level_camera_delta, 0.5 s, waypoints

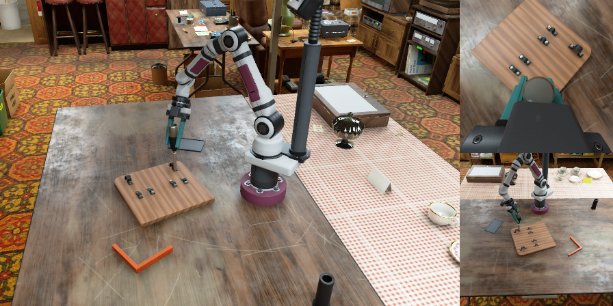R -190 782 1330, -17 87 -46, -93 0 36, 32. Camera 932, 2 52 85, 100 -3 0

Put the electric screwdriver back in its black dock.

R500484501501500500468
